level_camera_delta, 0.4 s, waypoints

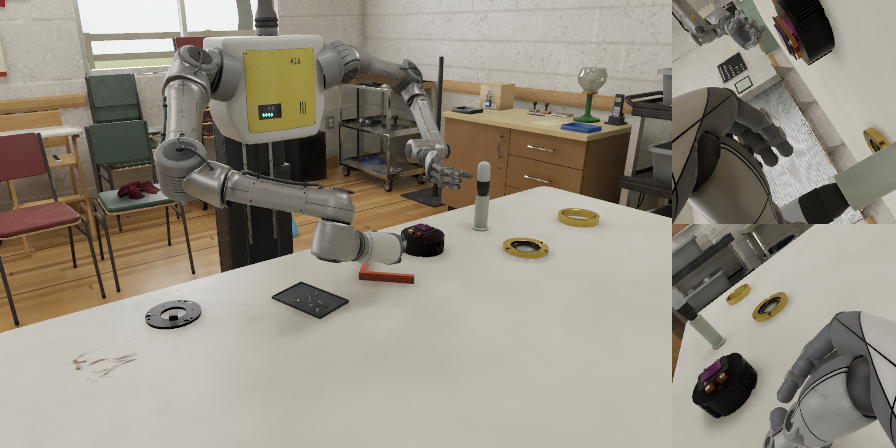R 101 487 1173, 3 43 90, 99 10 -8, 0, tips 18 39 122, 19 62 124, 7 47 81, -11 44 72. L 362 443 1556, 80 12 -58, 59 -1 81, 61, tips 12 -13 134, 25 -89 136, 6 -89 135, -11 -90 131. Base. Camera 583, -1 35 94, 100 2 0

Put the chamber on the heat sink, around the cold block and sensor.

R500500499500501500500t500500500i500499500m500501499r500500500 L498500502498500499503t499503501i500496500m500499500r500500500 B500500500
